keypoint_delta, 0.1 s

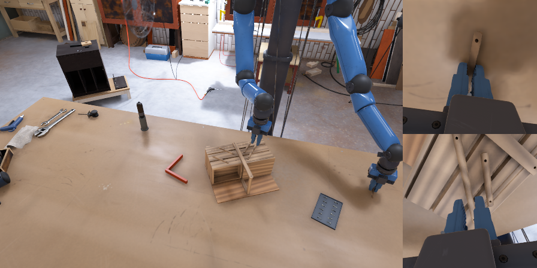R 248 783 826, -1 100 1, -86 -1 51, 15. L 784 935 667, 6 100 -4, -86 7 51, 10. Base. Camera 948, -1 67 75, 100 1 0

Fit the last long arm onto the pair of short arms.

R501501499499499500499499500 L501503499503499499496499503 B500500500
